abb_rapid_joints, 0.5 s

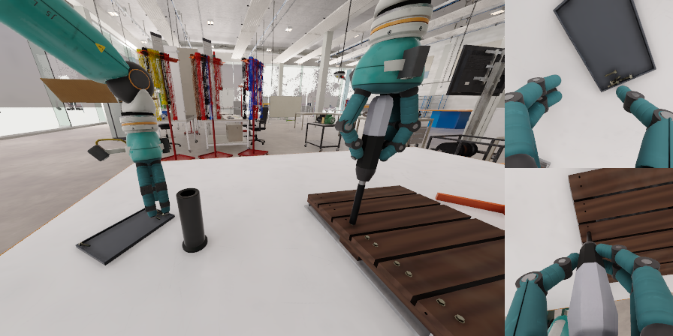R joints 111 75 -86 115 -80 81 -27, 450 -217 187, 2 -2 -100, 0 -100 2, 19, tips 0 -18 144, 12 16 145, -12 19 145. L joints 122 48 -127 84 -51 54 66, 526 174 62, -12 -6 -99, 87 47 -14, 70, tips 0 44 144, 12 -43 145, -12 -43 145. Torso joints 436. Base. Head -4 20. Camera 196 -7 254, 94 -7 -34, -8 -100 0
T_ROB_R: MoveAbsJ [110.6,75.4,-85.9,115.1,-80.0,80.7,-27.4], vmax, fine, tool0;
T_ROB_R: g_MoveTo 18.7;
T_ROB_R: Set_thumb [0.0,-18.2,144.0];
T_ROB_R: Set_index [11.5,16.3,145.3];
T_ROB_R: Set_middle [-11.5,18.7,145.3];
T_ROB_L: MoveAbsJ [121.5,48.2,-126.6,83.6,-50.9,53.7,65.6], vmax, fine, tool0;
T_ROB_L: g_MoveTo 70.2;
T_ROB_L: Set_thumb [0.0,44.3,144.0];
T_ROB_L: Set_index [11.5,-42.8,145.4];
T_ROB_L: Set_middle [-11.5,-43.2,145.0];
Set_torso [435.9];
Set_base [0.0,0.0,0.0];
Set_head [-4.3,20.0];

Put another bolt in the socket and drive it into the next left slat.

T_ROB_R: MoveAbsJ [109.9,75.4,-86.4,115.3,-80.7,80.0,-27.2], vmax, fine, tool0;
T_ROB_R: g_MoveTo 3.9;
T_ROB_R: Set_thumb [0.0,8.8,131.0];
T_ROB_R: Set_index [11.5,-4.5,135.9];
T_ROB_R: Set_middle [-11.5,-3.0,136.6];
T_ROB_L: MoveAbsJ [121.6,48.1,-126.6,83.5,-50.9,53.8,65.5], vmax, fine, tool0;
T_ROB_L: g_MoveTo 70.1;
T_ROB_L: Set_thumb [0.0,44.6,144.0];
T_ROB_L: Set_index [11.5,-42.8,144.9];
T_ROB_L: Set_middle [-11.5,-43.0,144.8];
Set_base [-0.2,0.1,0.0];
Set_head [-4.2,20.0];
